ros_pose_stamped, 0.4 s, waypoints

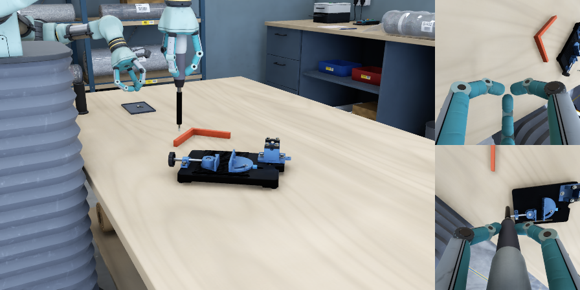R 443 -162 252, -1 6 -100, 28 -96 -6, 21, tips 0 -19 146, 15 11 145, -15 8 145. L 457 256 117, 17 -53 -83, 52 -67 53, 11, tips 0 14 132, 12 -7 132, -11 -6 132. Base. Camera 49 -1140 438, 43 84 -34, 89 -46 -1
right_pose: {position: {x: 0.4432, y: -0.1625, z: 0.2515}, orientation: {x: -0.989, y: -0.144, z: 0.000, w: 0.033}}
right_gripper: {position: 0.0209}
right_thumb: {thumb_x: 0.0000, thumb_y: -0.0195, thumb_z: 0.1455}
right_index: {index_x: 0.0151, index_y: 0.0112, index_z: 0.1454}
right_middle: {middle_x: -0.0153, middle_y: 0.0076, middle_z: 0.1453}
left_pose: {position: {x: 0.4572, y: 0.2561, z: 0.1171}, orientation: {x: 0.913, y: 0.284, z: 0.002, w: 0.292}}
left_gripper: {position: 0.0109}
left_thumb: {thumb_x: 0.0000, thumb_y: 0.0138, thumb_z: 0.1325}
left_index: {index_x: 0.0118, index_y: -0.0068, index_z: 0.1325}
left_middle: {middle_x: -0.0114, middle_y: -0.0062, middle_z: 0.1322}
base: {forward: 0.0000, left: 0.0000, turn_left: 0.000}

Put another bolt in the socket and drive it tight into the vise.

right_pose: {position: {x: 0.4392, y: -0.2054, z: 0.2215}, orientation: {x: -0.985, y: -0.174, z: -0.004, w: -0.002}}
right_gripper: {position: 0.0066}
right_thumb: {thumb_x: 0.0020, thumb_y: 0.0044, thumb_z: 0.1316}
right_index: {index_x: -0.0148, index_y: -0.0118, index_z: 0.1204}
right_middle: {middle_x: 0.0096, middle_y: -0.0046, middle_z: 0.1293}
left_pose: {position: {x: 0.4757, y: 0.3140, z: 0.1071}, orientation: {x: 0.719, y: 0.665, z: -0.085, w: 0.182}}
left_index: {index_x: 0.0118, index_y: -0.0066, index_z: 0.1331}
left_middle: {middle_x: -0.0122, middle_y: -0.0065, middle_z: 0.1328}
base: {forward: 0.0000, left: 0.0002, turn_left: 0.000}
